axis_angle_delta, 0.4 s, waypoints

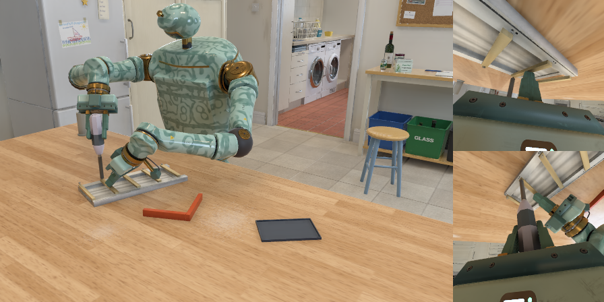R 629 59 932, 40 33 -85, -64 77 0, 33. L 640 117 798, 16 -65 -74, 97 23 0, 0. Base. Camera 1323 1032 1286, -77 -55 -33, -58 81 1

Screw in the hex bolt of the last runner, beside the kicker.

right position: 0.0 0.1 -0.6; rotation: -0.30 0.94 -0.15 0.2; gripper: 2.3
left position: 0.0 0.0 -0.3; rotation: 0.41 0.90 0.11 0.3
